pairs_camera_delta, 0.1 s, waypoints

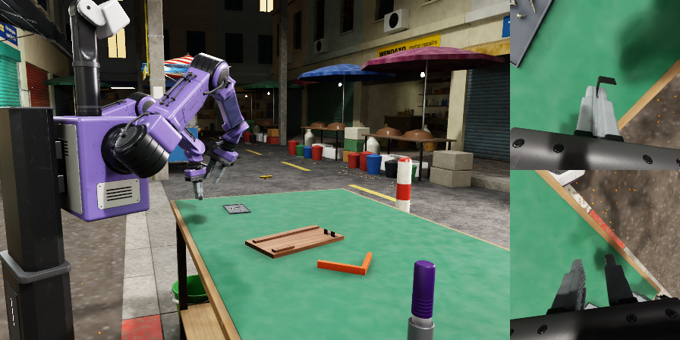R -157 28 1407, -43 86 27, -85 -49 20, 28. L -248 115 1714, 8 99 13, -73 15 -66, 1. Base. Camera 1203, 0 -99 -15

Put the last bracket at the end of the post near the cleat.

R: position x=-37 y=+43 z=+30 rotation rx=+0.5 ry=+0.2 rz=+0.0 | L: position x=+6 y=+4 z=-110 rotation rx=-17.5 ry=-38.6 rz=-21.4 grip=-1 | base forward=+0 left=+0 turn_left=+0.0
